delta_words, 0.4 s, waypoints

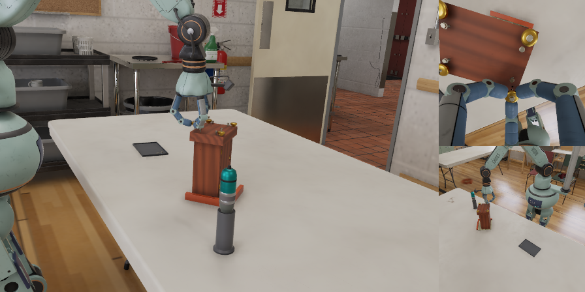R -50 285 1089, 4 100 7, -55 8 -83, 12, tips 0 -15 132, 12 7 132, -12 6 132. Base. Camera 494, 2 29 96, 100 -6 0

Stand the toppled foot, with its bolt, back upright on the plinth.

R down 4 away 1 tipaway 0 close 12t500503498i495497497m504498497 B500500500
